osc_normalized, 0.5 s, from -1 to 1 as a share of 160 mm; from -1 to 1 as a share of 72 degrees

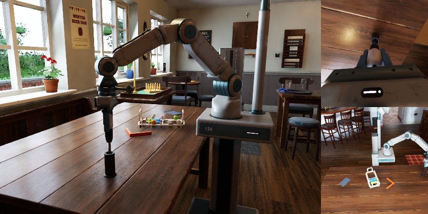R 551 -385 194, 0 0 -100, 95 30 0, 34. Base. Camera 1313 99 444, -92 -33 -19, -34 94 0

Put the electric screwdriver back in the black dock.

[0.003, -0.002, -0.207, 0.000, 0.000, 0.000, 1.00, 0.000, 0.000, 0.000]
